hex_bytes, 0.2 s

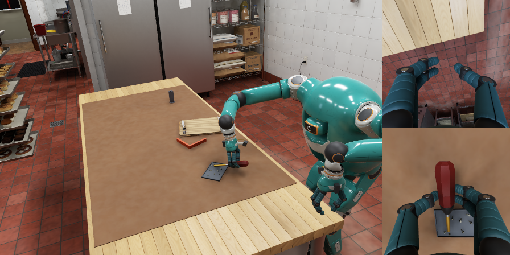R 168 859 1276, 20 98 -6, -41 3 -91, 24, tips 0 -21 145, 12 21 146, -12 21 146. L 431 776 831, 0 100 0, 100 0 6, 29, tips 0 24 145, 12 -22 146, -12 -23 146. Base. Camera 1669, -3 45 89, 100 7 0

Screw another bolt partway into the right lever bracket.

7C080C7FA800800800EDC800800800800800800800800800800800800800800800C48800800800800800800800800800800800800
